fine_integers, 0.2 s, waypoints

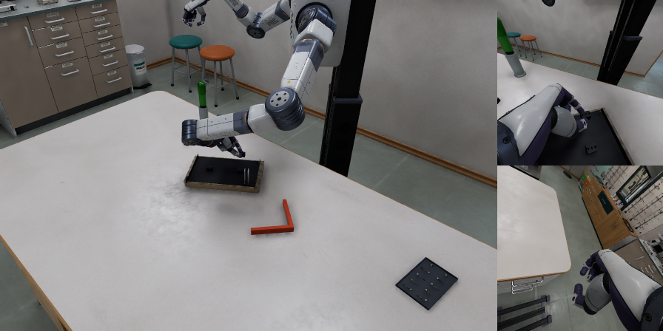R 549 -300 340, 0 0 -100, 99 17 0, 9, tips 17 30 106, 18 65 108, 6 44 74, -10 40 66, -21 39 59. L 326 352 80, -65 7 -76, 10 100 1, 2, tips 15 -35 123, 16 -59 125, 6 -45 62, -10 -43 56, -22 -42 51. Base. Camera 278 1496 856, 1 -81 -59, -100 -1 0
54943,-29983,34039,20224,24023,-38,929,1713,2988,10635,1751,6460,10782,620,4374,7383,-971,4009,6557,-2104,3924,5926,32575,35163,7963,-1158,-24330,-500,191,1532,-3549,12333,1574,-5942,12450,629,-4539,6241,-1011,-4345,5574,-2187,-4176,5069,0,0,0

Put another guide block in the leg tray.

54944,-29994,34036,20224,24024,-34,953,1703,2985,10635,1778,6498,10765,617,4389,7409,-975,4079,6534,-2118,3864,5935,32539,35177,5932,-1169,-24360,-510,0,1599,-4368,12062,1686,-5111,12189,621,-4465,6310,-1018,-4306,5579,-2139,-4156,5099,12,-11,0
